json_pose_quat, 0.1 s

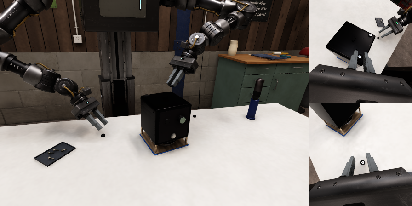R 326 -170 59, 47 53 -71, 74 -67 0, 34. L 395 119 232, 22 -67 -71, -95 -31 0, 17. Base. Camera 1010 -241 447, -83 38 -40, 41 91 2
{"right": {"position": [0.326, -0.170, 0.059], "rotation": [0.157, -0.843, -0.376, -0.350], "gripper": 0.034}, "left": {"position": [0.395, 0.119, 0.232], "rotation": [0.224, 0.748, -0.542, 0.310], "gripper": 0.017}, "base": [0.000, 0.000, 0.000]}

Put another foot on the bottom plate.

{"right": {"position": [0.326, -0.170, 0.055], "rotation": [0.157, -0.844, -0.376, -0.350]}, "left": {"position": [0.395, 0.119, 0.229], "gripper": 0.000}}
